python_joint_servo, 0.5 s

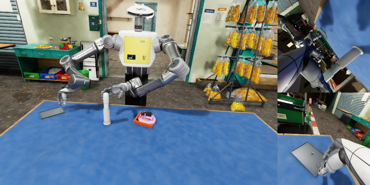R joints 10 63 -37 120 32 -115 173, 452 -521 48, 28 -14 -95, -55 -83 -4, 0, tips 18 39 122, 19 64 124, 7 47 80, -11 44 71. L joints 76 23 -119 110 -42 -66 34, 512 -145 163, 97 -25 -6, 26 96 14, 104, tips 9 10 133, 25 -113 135, 6 -113 135, -11 -113 131. Torso joints 726. Base. Camera 1391 39 628, -90 -1 -43, -3 100 5
right.servo_j([0.183, 1.107, -0.643, 2.097, 0.558, -2.009, 3.013])
right.gripper.move(0.000)
right.move_thumb(0.018, 0.039, 0.122)
right.move_index(0.019, 0.064, 0.124)
right.move_middle(0.007, 0.047, 0.080)
right.move_ring(-0.011, 0.044, 0.071)
left.servo_j([1.329, 0.396, -2.070, 1.924, -0.741, -1.158, 0.586])
left.gripper.move(0.104)
left.move_thumb(0.009, 0.010, 0.133)
left.move_index(0.025, -0.113, 0.135)
left.move_middle(0.006, -0.113, 0.135)
left.move_ring(-0.011, -0.113, 0.131)
torso.move(0.726)
base.move(0.000, 0.000, 0.000)

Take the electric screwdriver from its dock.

right.servo_j([0.182, 1.107, -0.641, 2.098, 0.559, -2.010, 3.013])
right.move_index(0.019, 0.063, 0.124)
left.servo_j([1.358, 0.392, -2.030, 1.754, -0.755, -1.002, 0.697])
left.move_ring(-0.012, -0.113, 0.131)
torso.move(0.725)
